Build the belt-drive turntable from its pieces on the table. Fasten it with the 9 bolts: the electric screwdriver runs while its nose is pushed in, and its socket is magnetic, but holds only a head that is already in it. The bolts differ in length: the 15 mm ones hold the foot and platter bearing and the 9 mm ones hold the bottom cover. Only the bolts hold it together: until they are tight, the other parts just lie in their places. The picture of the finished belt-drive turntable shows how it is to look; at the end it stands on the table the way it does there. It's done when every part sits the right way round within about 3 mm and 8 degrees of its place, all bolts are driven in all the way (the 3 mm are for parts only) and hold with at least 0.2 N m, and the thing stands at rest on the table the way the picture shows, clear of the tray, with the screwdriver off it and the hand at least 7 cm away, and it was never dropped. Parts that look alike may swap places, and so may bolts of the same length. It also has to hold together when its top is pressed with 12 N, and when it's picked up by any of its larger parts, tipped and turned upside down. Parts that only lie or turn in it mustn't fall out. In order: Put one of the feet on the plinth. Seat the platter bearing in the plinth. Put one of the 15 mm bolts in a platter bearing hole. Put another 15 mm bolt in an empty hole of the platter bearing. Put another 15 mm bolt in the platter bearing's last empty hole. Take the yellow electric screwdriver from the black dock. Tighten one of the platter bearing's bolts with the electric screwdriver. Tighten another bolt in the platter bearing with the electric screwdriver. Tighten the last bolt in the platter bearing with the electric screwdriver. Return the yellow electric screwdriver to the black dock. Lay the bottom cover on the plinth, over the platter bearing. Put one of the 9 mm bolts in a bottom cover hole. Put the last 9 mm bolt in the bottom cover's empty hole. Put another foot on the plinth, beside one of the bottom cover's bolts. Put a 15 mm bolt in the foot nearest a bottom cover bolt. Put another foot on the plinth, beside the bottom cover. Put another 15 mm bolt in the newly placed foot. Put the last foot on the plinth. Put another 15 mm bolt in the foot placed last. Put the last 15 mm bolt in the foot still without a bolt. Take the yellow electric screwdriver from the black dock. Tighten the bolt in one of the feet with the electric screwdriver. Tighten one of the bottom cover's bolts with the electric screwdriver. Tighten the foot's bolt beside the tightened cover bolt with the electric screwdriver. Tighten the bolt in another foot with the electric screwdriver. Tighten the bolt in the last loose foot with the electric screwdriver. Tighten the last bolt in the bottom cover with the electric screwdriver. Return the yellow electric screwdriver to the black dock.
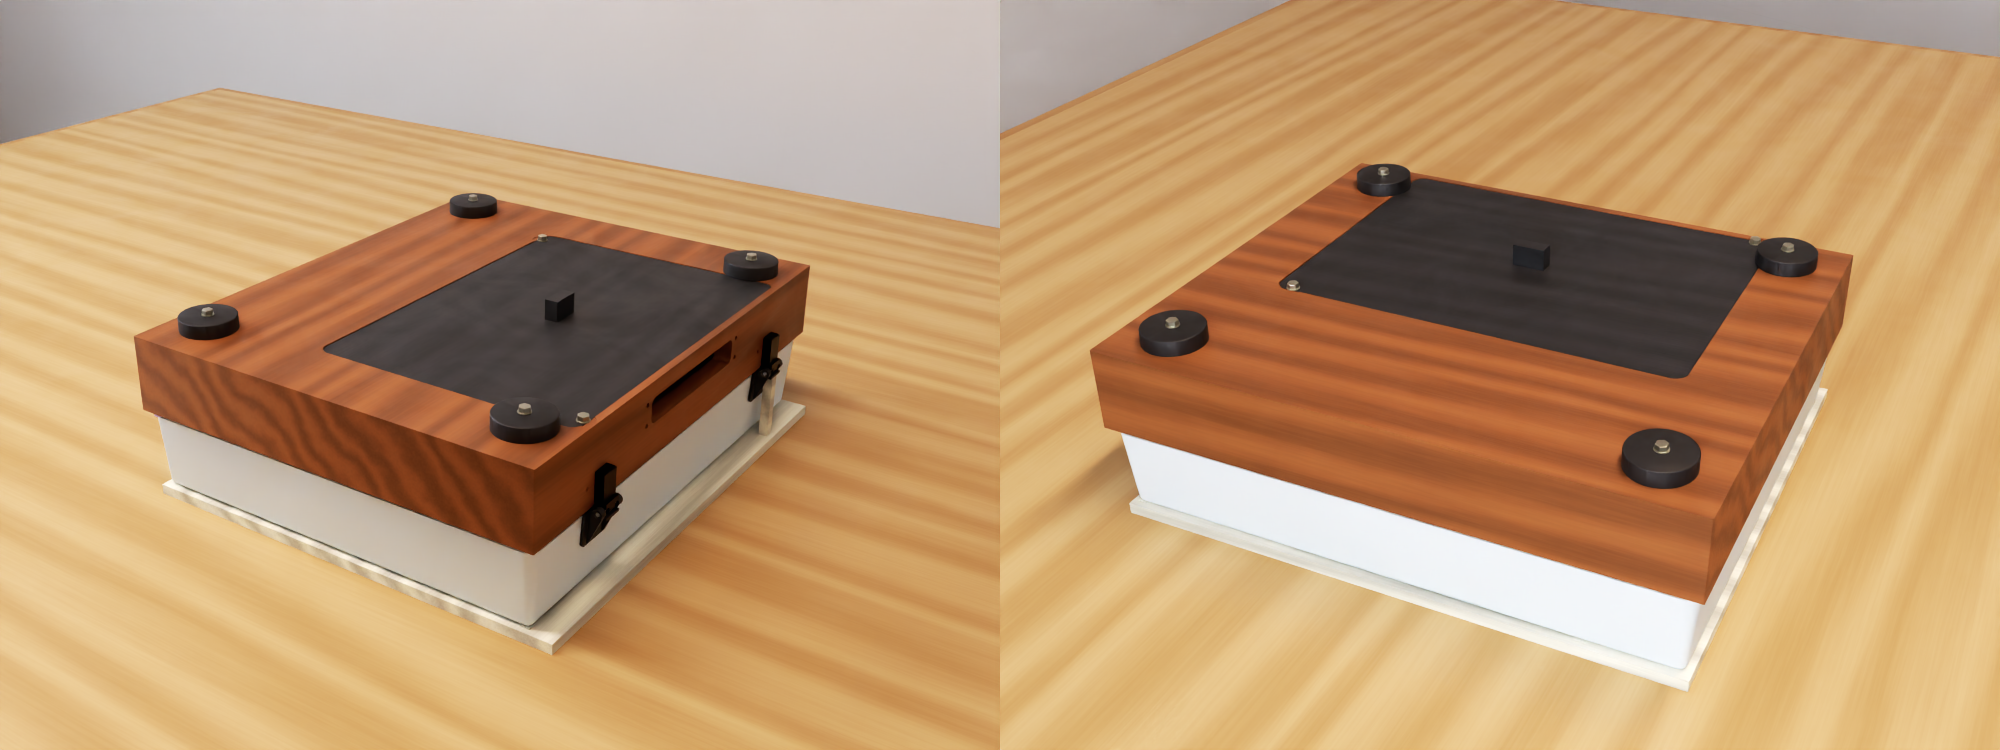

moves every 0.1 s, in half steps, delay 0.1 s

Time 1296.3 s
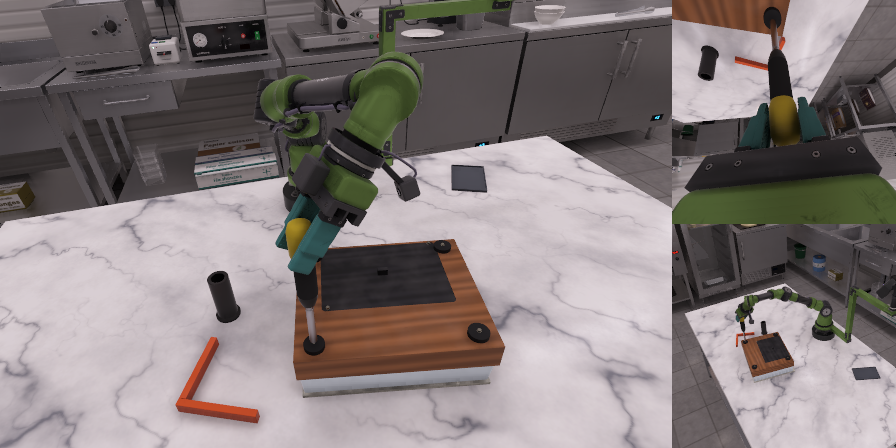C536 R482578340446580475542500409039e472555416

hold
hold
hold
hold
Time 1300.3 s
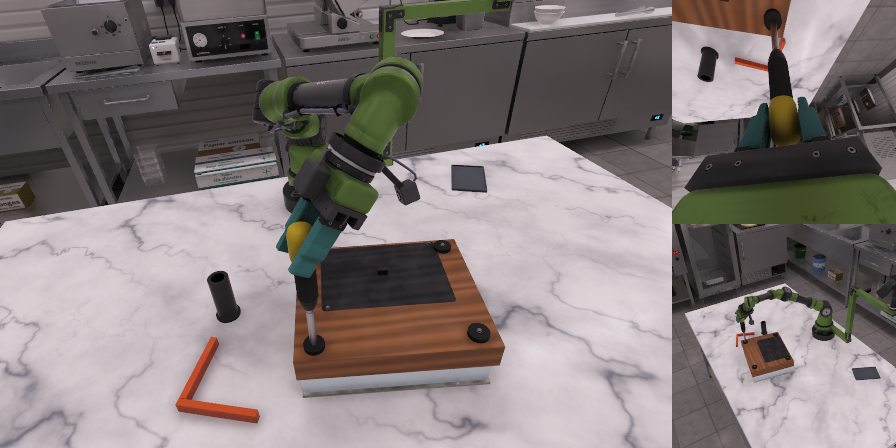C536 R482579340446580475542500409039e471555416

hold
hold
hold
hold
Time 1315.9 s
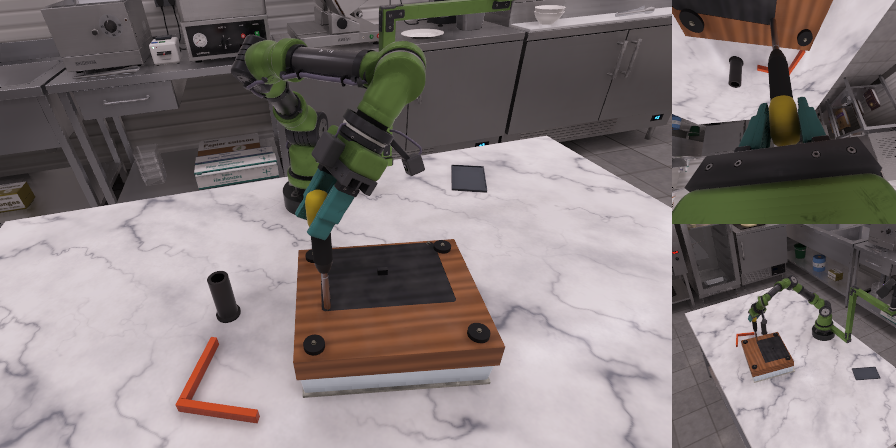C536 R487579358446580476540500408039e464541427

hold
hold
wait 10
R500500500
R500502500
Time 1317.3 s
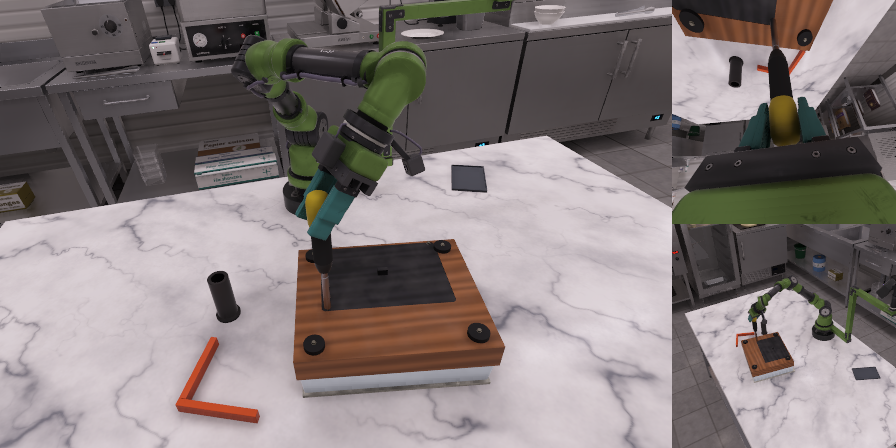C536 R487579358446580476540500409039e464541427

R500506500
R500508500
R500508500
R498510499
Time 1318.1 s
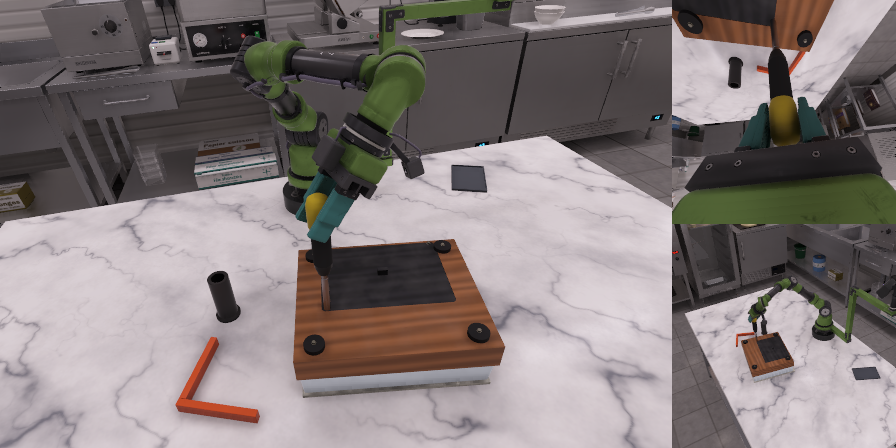C536 R487580358446580476540500409039e464541427

hold
hold
R500508500
R498508499
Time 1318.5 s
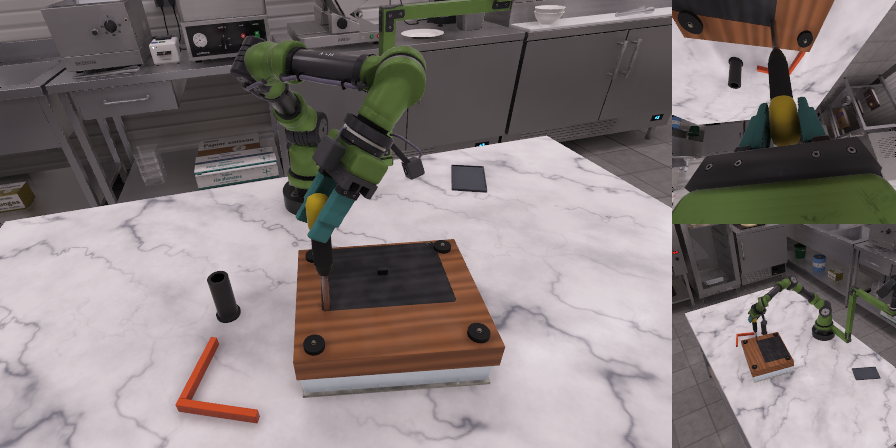C536 R487580358446580476540500409039e464541427

R498510499
hold
hold
hold
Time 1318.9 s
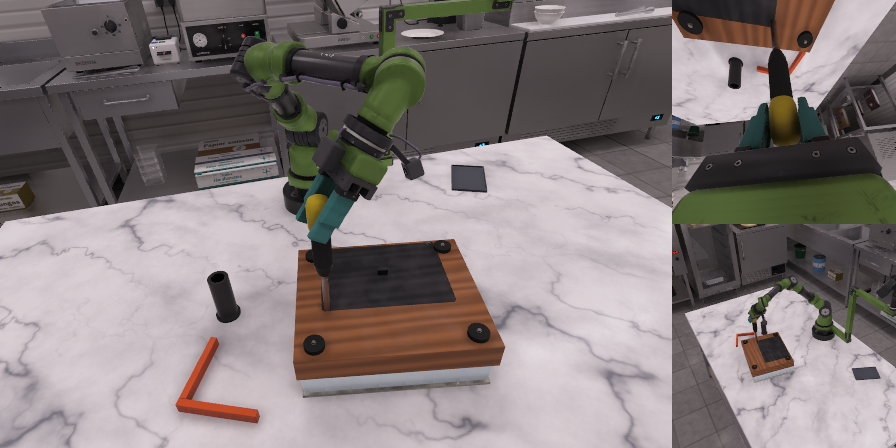C536 R487580358446580476541500409039e463541427

hold
hold
hold
hold
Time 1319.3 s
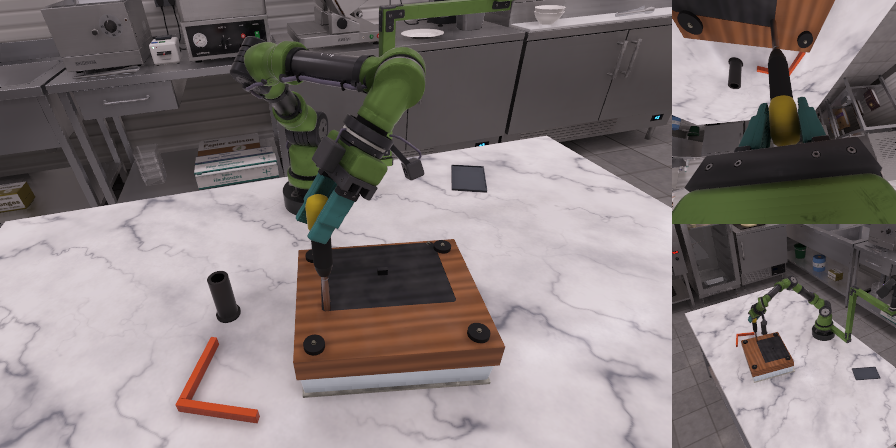C536 R487581358446580476541500409039e463541427

hold
hold
R498508499
hold
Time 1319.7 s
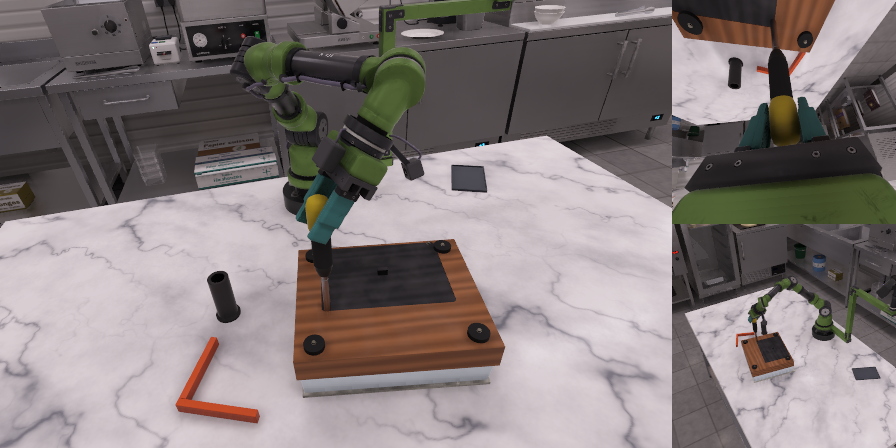C536 R487581358446580476541500409039e463541427

R500510500
R499508502
R497508500
hold
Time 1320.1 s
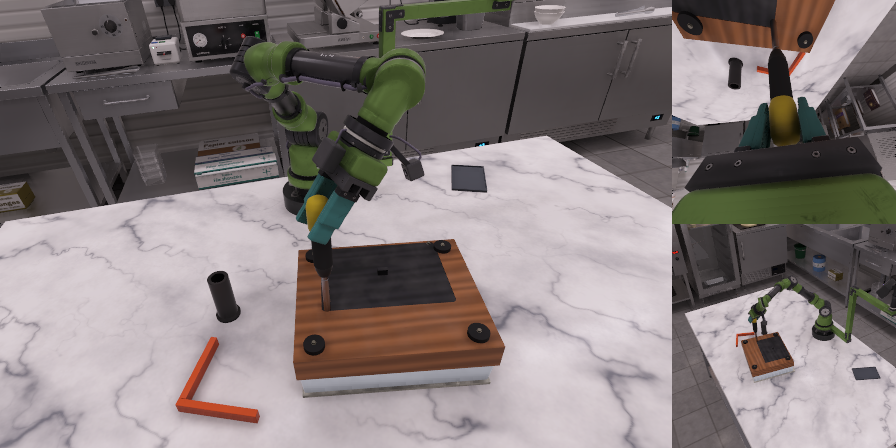C536 R487581358446580476540500409039e463541427

hold
R500508500
hold
hold
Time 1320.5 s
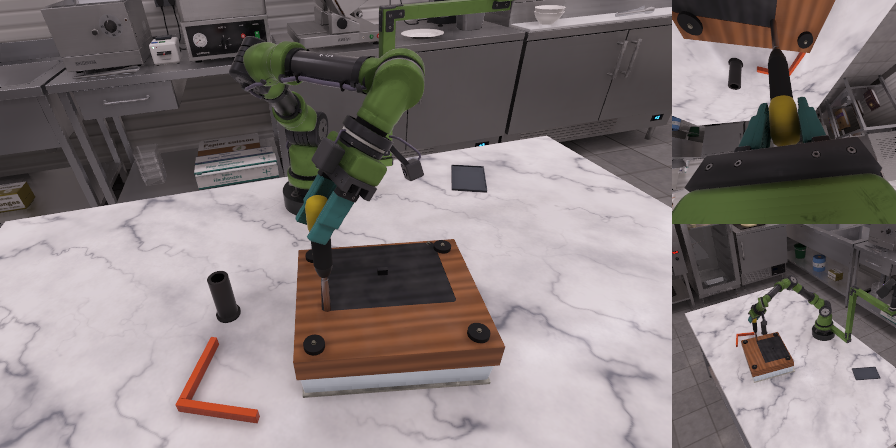C536 R486581358446580476540500409039e463541427

R498508499
hold
hold
hold
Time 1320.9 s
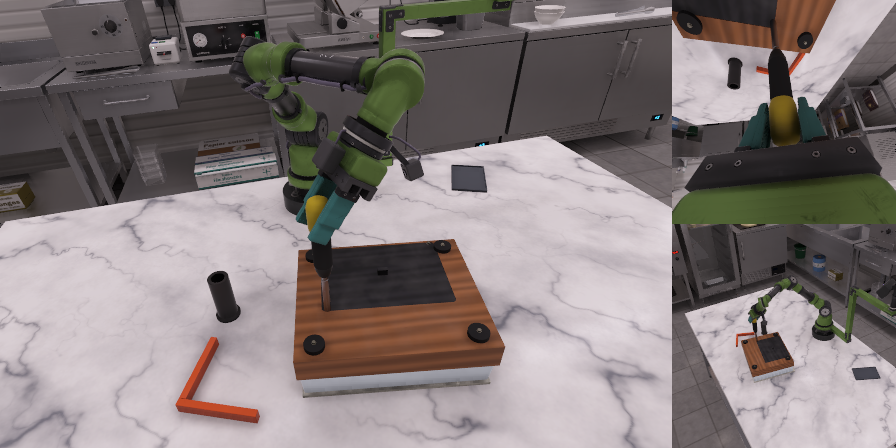C536 R487581358446580475541500409039e463541427

hold
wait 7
R500502500
R500496500
R498492499e500504497
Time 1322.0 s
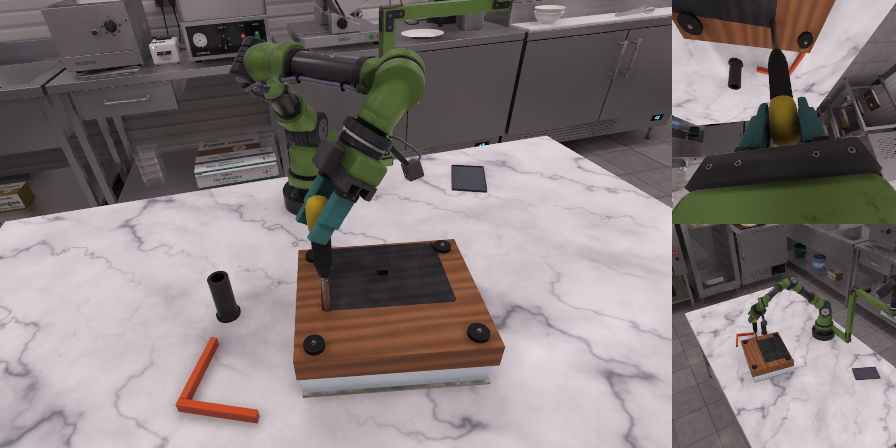C536 R487581358446580476541500409039e463541427

R498490499
R498488499
hold
hold
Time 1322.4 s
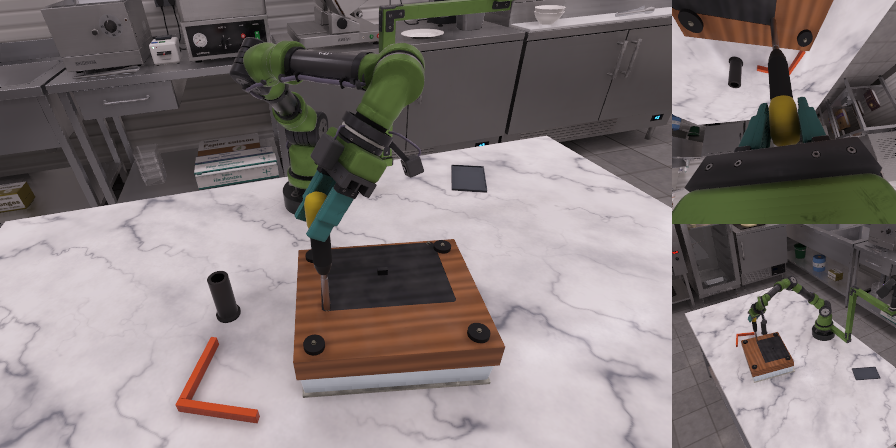C536 R486579358446581476540500409039e463541427

hold
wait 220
R499494502
R498480503500502500500
R489472509500506500500
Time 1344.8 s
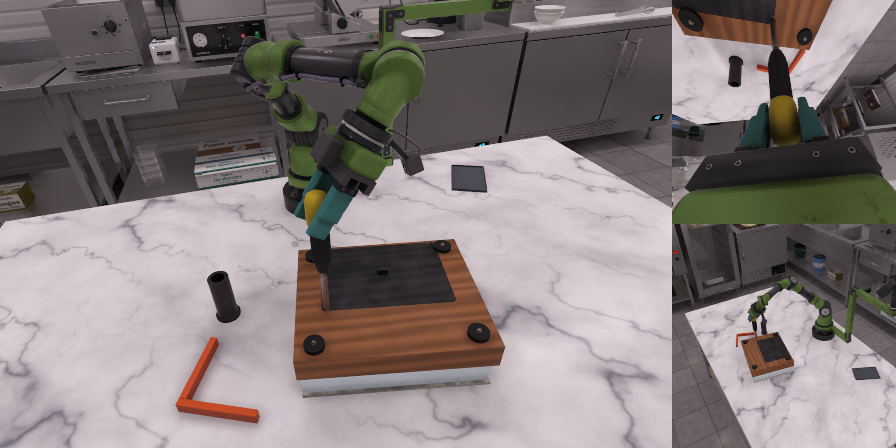C536 R486578358446581476540500408039e463541427

R472476522500510500500
R448486534499514502500
R425494542499518502500e454474543
R411496544500520500500
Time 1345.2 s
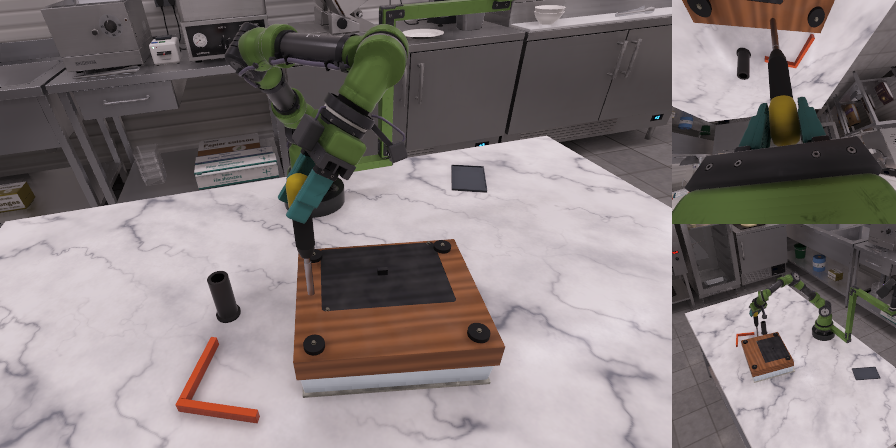C536 R478574363444580480533499406039e461537432

R402494533503522500500
R399490523503522500500e458492534
R396488521500522500500
R400488526500520500500e469486542
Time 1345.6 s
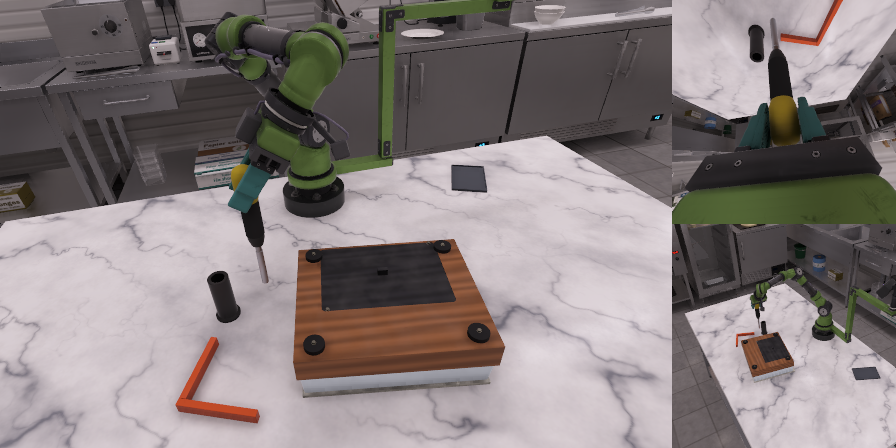C536 R457573370442581490518500402039e451533441

R406494538502516501500e500462564
R419504547502512501500e543440581
R437514543e561444572
R458524531e552464548
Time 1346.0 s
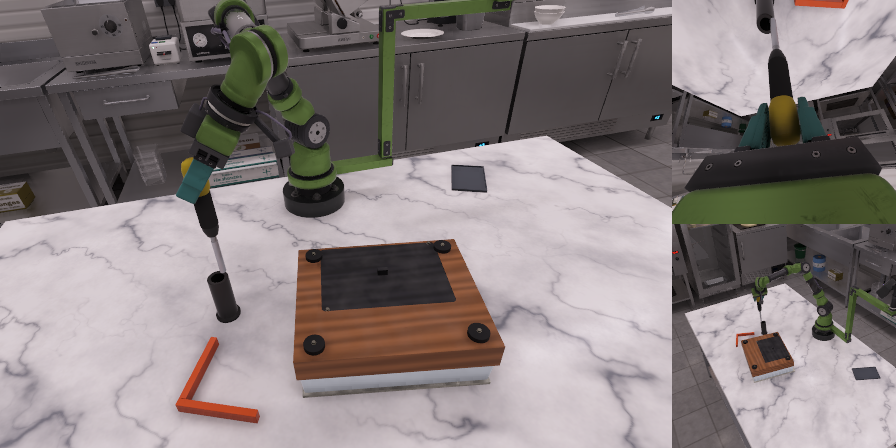C536 R438573378440580496507501400039e451526453

R481538516e530484520
R496546505
R502546501e509500494
R502544501
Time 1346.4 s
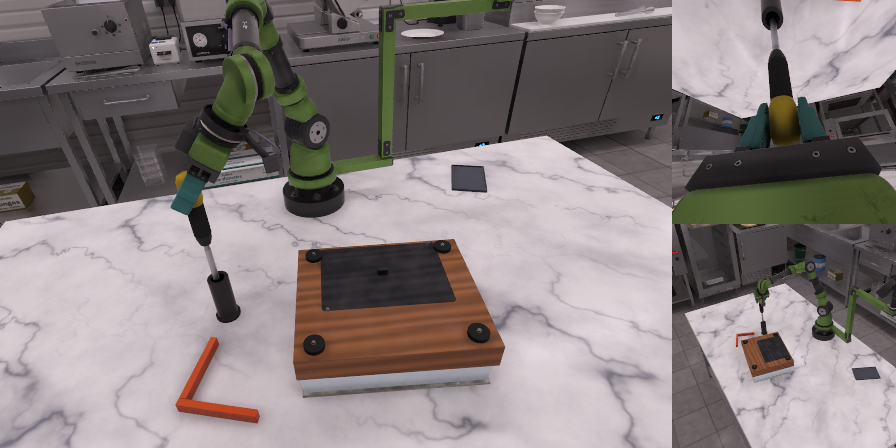C536 R434580381440580496507501400039e458521459

R504544501e513500492
R503546502
R502544501e508502489
R499544502
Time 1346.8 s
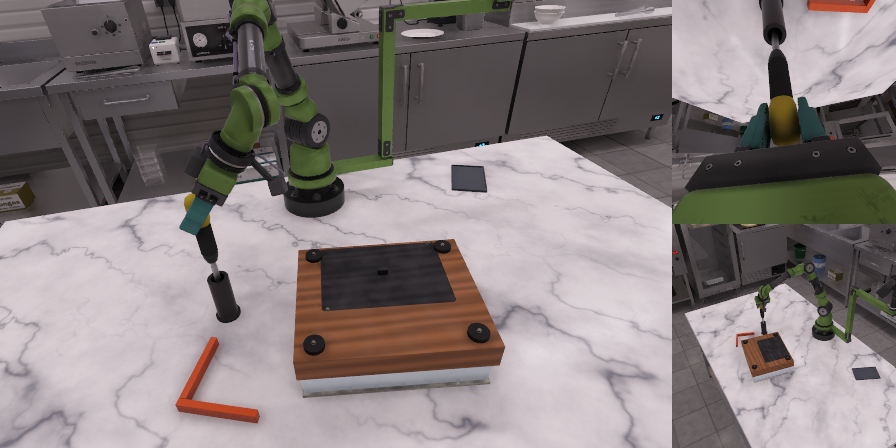C536 R435592381440580496507500400039e460522457

R502542501
R503538500
R503532500
R503524500
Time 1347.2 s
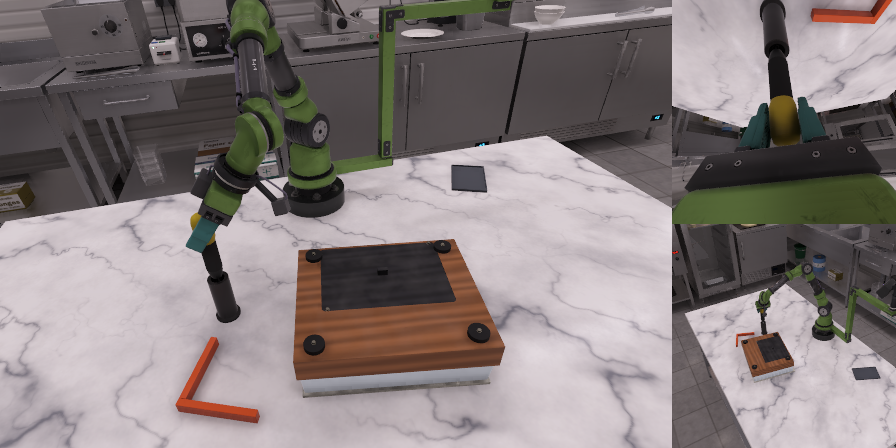C536 R435601381440580496507501400039e459523454

R502512501
hold
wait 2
R500502500501502498519
hold
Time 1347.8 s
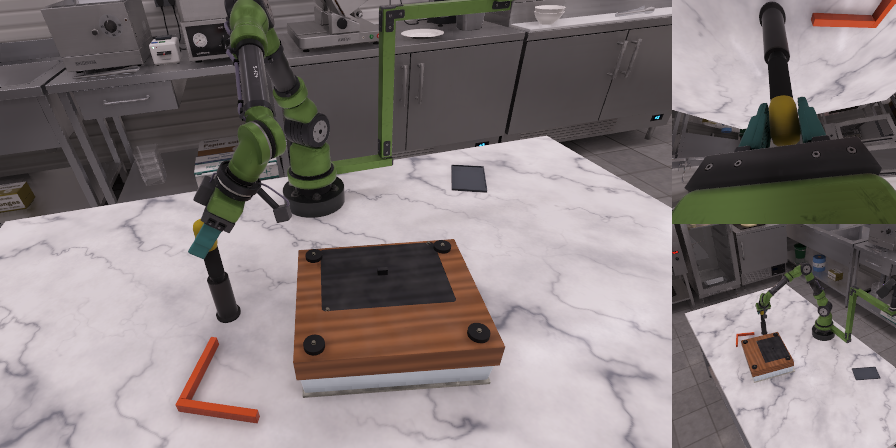C536 R435603381440580496507500400039e459523453

hold
R502498501
hold
hold
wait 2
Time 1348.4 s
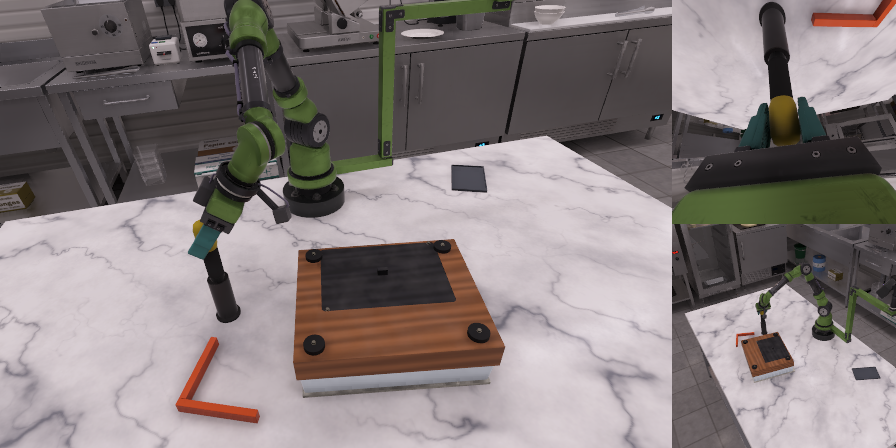C536 R435603381440580496506500400039e459524453

hold
hold
hold
hold
hold
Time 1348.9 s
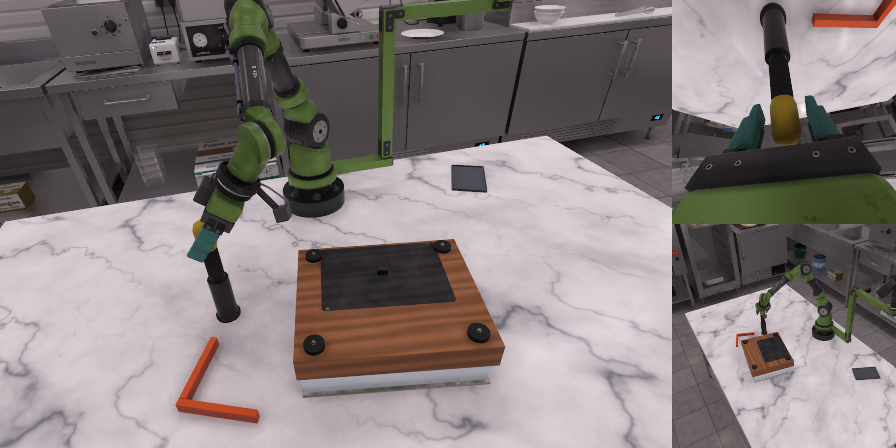C536 R435603381441580497506500400058e459524453

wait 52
R500492500
R500478500
R500460500
R498446499
R500448497
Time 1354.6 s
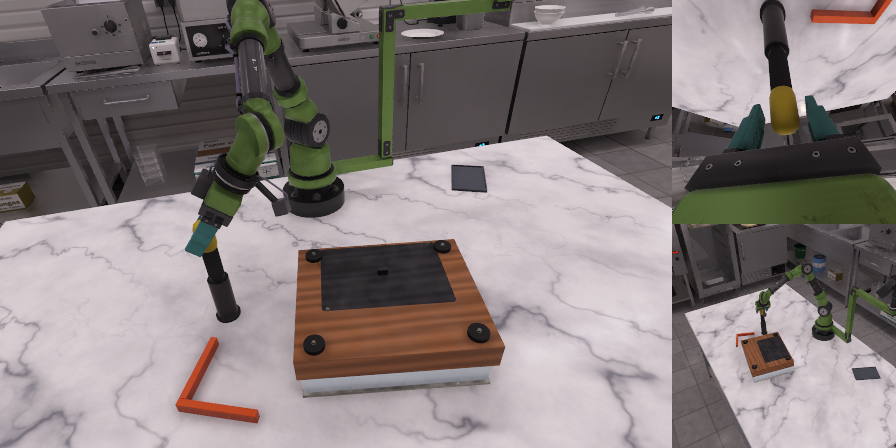C536 R435600381441580497506500400058e460523454

R500460500
R500476500
hold
hold
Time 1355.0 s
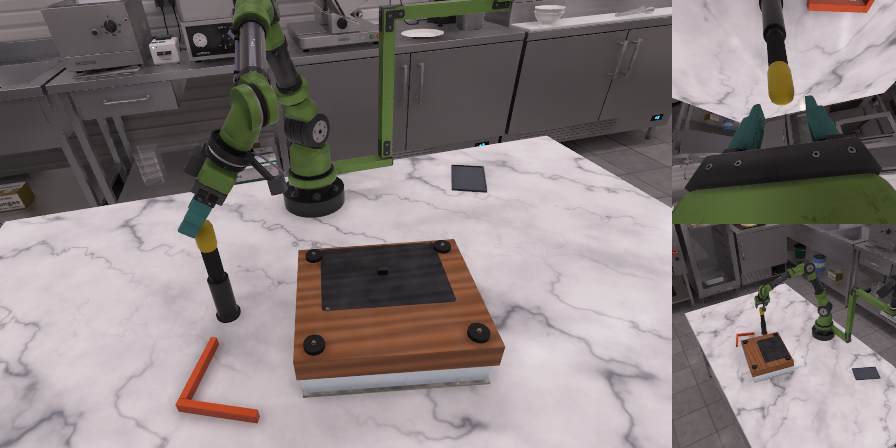C536 R435590381441580497506500400058e462521457

hold
R500500500
hold
hold
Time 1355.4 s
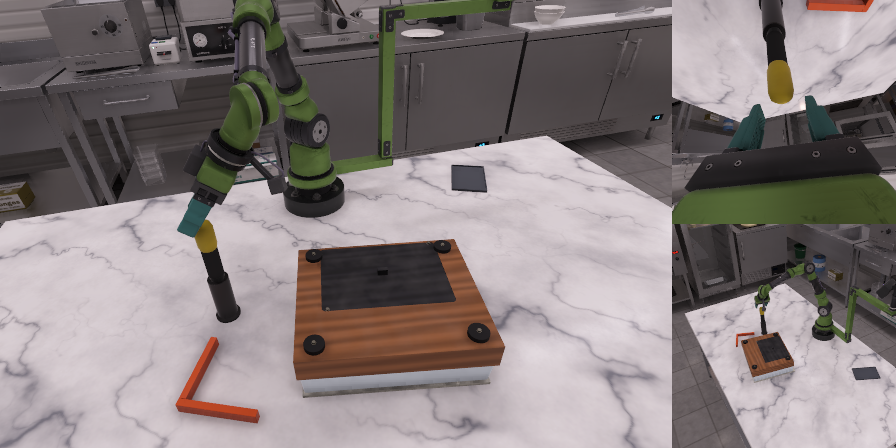C536 R435590381441580497506500400058e462521457

hold
hold
hold
hold
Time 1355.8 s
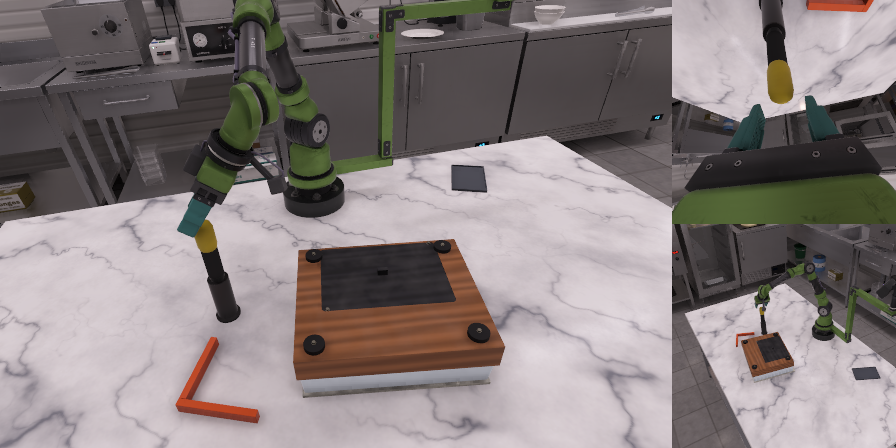C536 R435590381441580497506500400058e462521457

done
